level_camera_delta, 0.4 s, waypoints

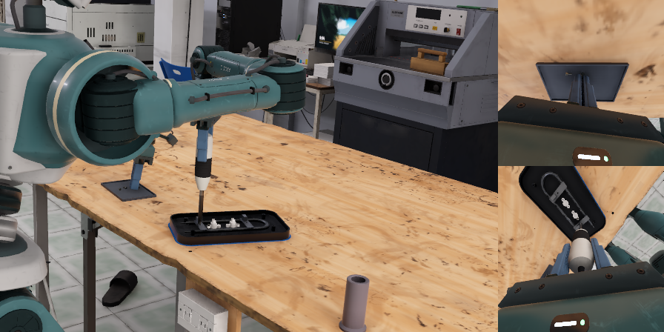R -74 403 1450, -1 100 0, -16 0 -99, 37. L -272 576 1719, -16 99 -6, 33 0 -94, 2. Base. Camera 592, 2 28 96, 100 -6 0

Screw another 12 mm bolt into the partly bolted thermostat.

R500500500500500500463 L500500500500500500501 B500500500
